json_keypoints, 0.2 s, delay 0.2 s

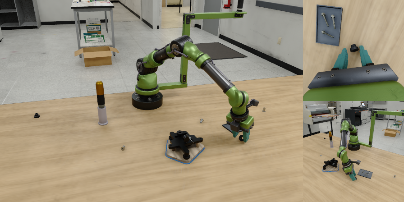R 445 306 787, -19 32 -93, 87 50 0, 38. Camera 1237 -277 1404, -87 21 -45, 24 97 0
{"arm": {"points": [467.6, 267.3, 898.1, 420.2, 291.4, 786.7, 470.4, 320.4, 786.6]}}

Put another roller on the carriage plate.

{"arm": {"points": [486.1, 235.3, 880.1, 422.9, 286.4, 787.2, 473.1, 315.3, 787.1]}}
